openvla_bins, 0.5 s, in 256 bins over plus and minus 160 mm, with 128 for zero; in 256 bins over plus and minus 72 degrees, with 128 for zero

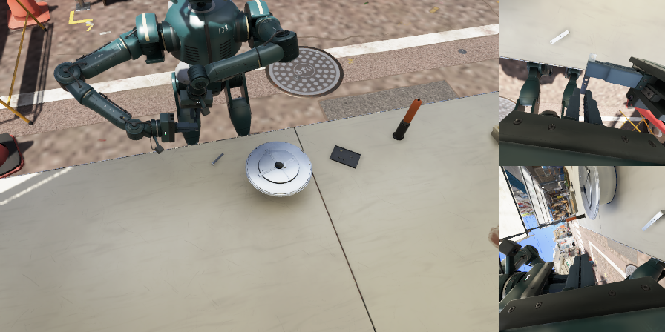R -203 -145 1246, 96 -8 27, -17 59 79, 1. L -206 -191 1269, -19 46 86, -96 7 -26, 9. Base. Camera 1914, 0 -56 -83

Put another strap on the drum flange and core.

125 128 128 128 128 128 34 128 128 128 128 128 128 17 128 128 128
